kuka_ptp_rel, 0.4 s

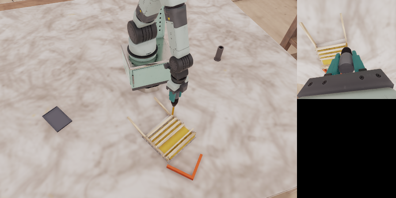R joints -12 22 2 138 -2 21 -9, 304 44 192, -2 0 -100, -43 90 0, 36. Camera 901 -280 1010, -59 19 -78, 30 95 0

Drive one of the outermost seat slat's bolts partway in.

PTP_REL {A1 0.09, A2 -0.57, A3 0.09, A4 -0.03, A5 0.04, A6 0.60, A7 -0.05}
GRIP(0.2)
